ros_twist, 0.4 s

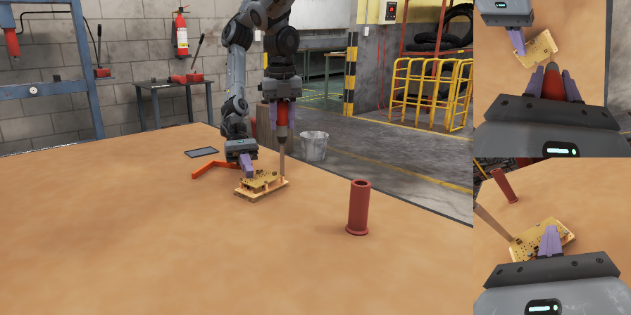R 368 -7 55, 29 89 -35, 95 -31 0, 0. L 287 35 184, -1 0 -100, -88 47 1, 35. Base. Camera 819 714 400, -47 -82 -33, -86 51 -4

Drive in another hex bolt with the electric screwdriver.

right_twist: {linear: {x: 0.000, y: 0.000, z: 0.000}, angular: {x: 0.00, y: 0.00, z: 0.00}}
right_gripper: {position: 0.000}
left_twist: {linear: {x: 0.000, y: 0.000, z: 0.000}, angular: {x: 0.00, y: 0.00, z: 0.00}}
left_gripper: {position: 0.000}
cmd_vel: {linear: {x: 0.000, y: 0.000}, angular: {z: 0.000}}
